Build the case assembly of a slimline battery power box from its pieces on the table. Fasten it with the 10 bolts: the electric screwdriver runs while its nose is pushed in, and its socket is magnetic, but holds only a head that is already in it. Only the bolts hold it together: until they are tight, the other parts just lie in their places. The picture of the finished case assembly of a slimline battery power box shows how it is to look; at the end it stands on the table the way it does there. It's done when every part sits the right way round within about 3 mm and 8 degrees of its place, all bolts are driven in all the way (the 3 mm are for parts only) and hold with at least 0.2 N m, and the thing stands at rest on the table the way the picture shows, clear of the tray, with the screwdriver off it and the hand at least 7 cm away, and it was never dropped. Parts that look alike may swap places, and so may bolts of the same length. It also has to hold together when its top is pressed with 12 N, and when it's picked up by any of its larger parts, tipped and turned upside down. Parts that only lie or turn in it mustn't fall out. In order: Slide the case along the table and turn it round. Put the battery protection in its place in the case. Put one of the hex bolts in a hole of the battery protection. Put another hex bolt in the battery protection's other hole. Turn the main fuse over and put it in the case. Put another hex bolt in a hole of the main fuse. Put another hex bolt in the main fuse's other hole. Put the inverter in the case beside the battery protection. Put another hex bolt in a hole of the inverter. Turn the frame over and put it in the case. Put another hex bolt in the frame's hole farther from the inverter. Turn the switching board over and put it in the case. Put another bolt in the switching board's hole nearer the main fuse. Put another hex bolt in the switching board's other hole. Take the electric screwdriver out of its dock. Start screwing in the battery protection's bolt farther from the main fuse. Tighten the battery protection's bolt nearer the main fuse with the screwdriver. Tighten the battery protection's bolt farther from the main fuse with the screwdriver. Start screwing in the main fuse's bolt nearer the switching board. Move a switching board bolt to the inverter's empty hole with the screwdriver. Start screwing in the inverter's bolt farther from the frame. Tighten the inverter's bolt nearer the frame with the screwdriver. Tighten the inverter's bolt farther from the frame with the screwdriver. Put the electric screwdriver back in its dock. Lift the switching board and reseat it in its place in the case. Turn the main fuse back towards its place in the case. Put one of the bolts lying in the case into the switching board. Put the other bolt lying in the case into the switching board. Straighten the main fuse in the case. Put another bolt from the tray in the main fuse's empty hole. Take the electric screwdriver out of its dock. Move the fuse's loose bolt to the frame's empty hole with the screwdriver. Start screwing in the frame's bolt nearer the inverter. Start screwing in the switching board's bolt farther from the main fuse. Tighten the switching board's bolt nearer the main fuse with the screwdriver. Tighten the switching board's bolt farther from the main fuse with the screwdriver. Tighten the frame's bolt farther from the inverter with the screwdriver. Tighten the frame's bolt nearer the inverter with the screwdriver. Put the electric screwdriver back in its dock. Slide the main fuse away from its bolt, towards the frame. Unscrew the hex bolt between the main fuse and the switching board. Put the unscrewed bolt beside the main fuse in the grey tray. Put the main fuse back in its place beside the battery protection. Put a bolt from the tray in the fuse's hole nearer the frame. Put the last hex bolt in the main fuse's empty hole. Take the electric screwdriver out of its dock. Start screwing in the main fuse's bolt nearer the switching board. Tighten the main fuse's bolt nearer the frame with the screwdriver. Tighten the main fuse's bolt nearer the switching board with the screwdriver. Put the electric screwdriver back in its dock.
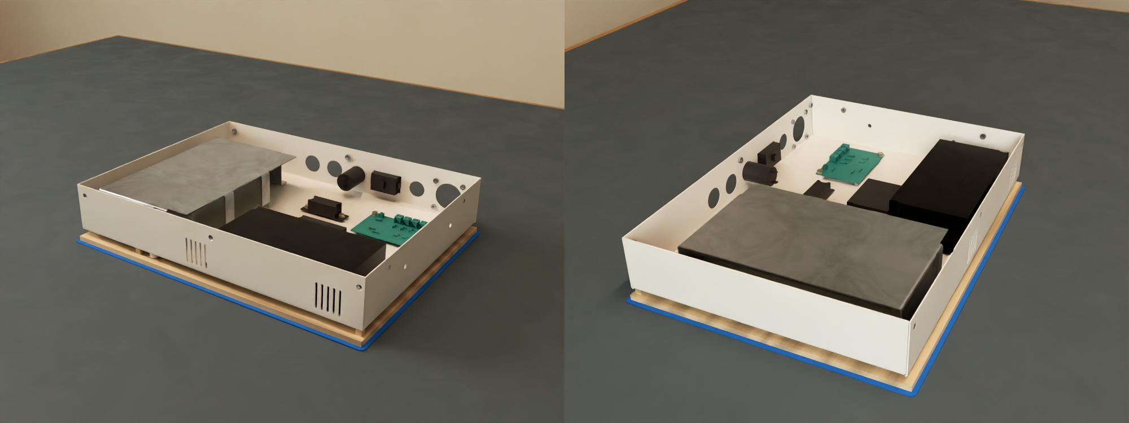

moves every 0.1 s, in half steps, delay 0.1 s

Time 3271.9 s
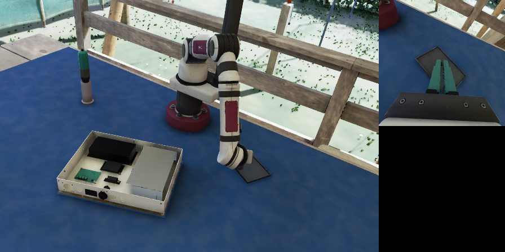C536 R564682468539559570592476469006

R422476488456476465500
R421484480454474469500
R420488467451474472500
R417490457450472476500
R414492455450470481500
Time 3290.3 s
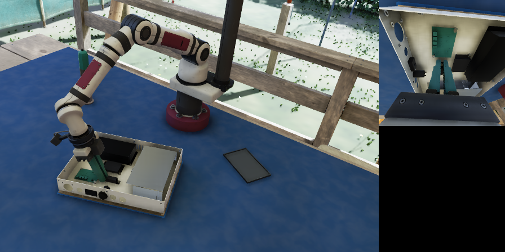C536 R455690438529596504520490597006

hold
hold
hold
hold
hold
hold
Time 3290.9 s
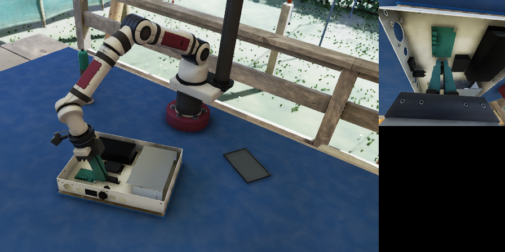C536 R455690438529596504520490597006

hold
R501502498
hold
hold
hold
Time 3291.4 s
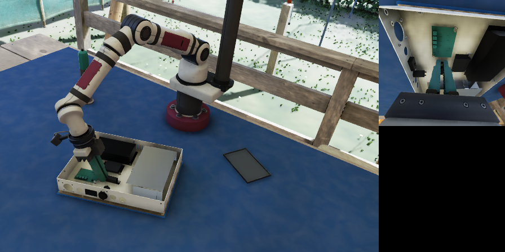C536 R455690438529596504520490597006

hold
hold
hold
hold
hold
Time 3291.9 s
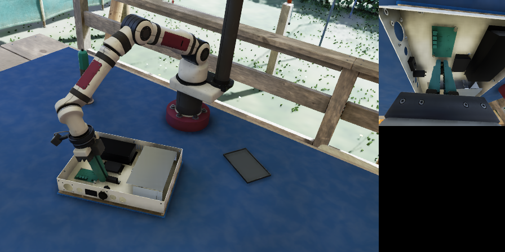C536 R455690438529596504520490597006

hold
hold
R499504502
hold
hold
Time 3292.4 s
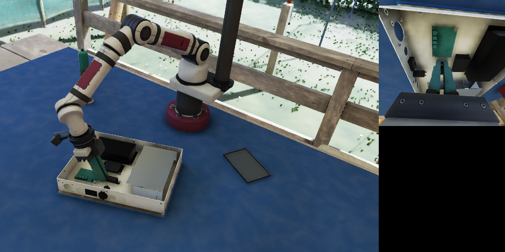C536 R455690438529596504520490597006

hold
hold
hold
hold
hold
